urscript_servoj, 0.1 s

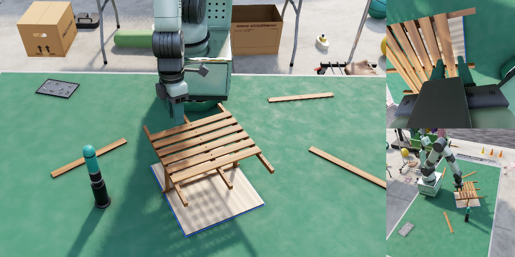R joints 14 21 10 134 1 18 57, 363 -47 209, 13 6 -99, -88 -45 -14, 30. Camera 1165 22 910, -73 -2 -68, -2 100 0
servoj([0.2480, 0.3713, 0.1788, 2.3375, 0.0238, 0.3211, 0.9958])
rq_move(173)

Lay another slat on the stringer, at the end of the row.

servoj([0.3857, 0.3406, 0.1972, 2.2942, 0.0254, 0.4223, 0.8515])
rq_move(152)
